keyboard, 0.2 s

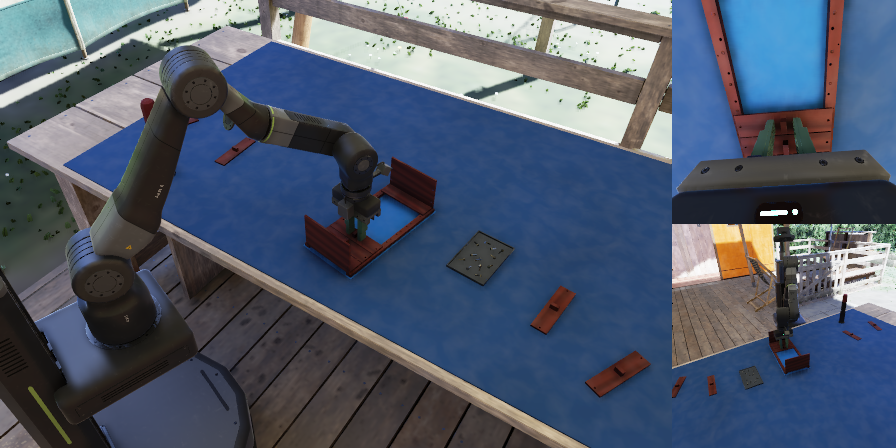R 33 930 967, 1 100 1, 72 0 -70, 26. Base. Camera 958, -1 68 73, 100 2 0

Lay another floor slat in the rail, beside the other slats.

> r1 w1
